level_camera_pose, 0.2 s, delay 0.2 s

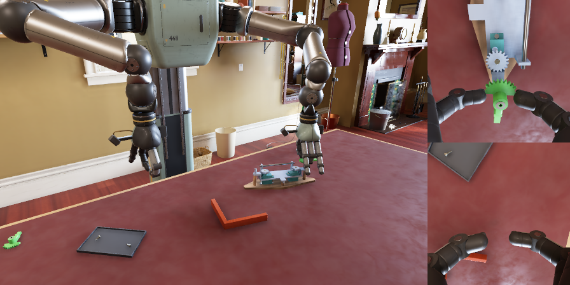R -189 352 709, 0 100 0, -54 -1 84, 23, tips 0 -21 129, 23 101 131, 0 19 130, -23 101 131. L 316 414 903, 0 100 1, -7 -1 100, 30, tips 0 26 130, 23 -89 140, 0 -22 129, -23 -89 140. Base. Camera 1256, -1 35 94, 100 2 0
R453588427500600500446499584023t500500500i500500500m500500500r500500500 L579603476500600501493499600030t500500500i500500500m500500500r500500500 B500500500

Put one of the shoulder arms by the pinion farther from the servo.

R453588427500600501446499584023i500502498r500503497 L579604475500600503493497600015t500491496i500499500m500513494
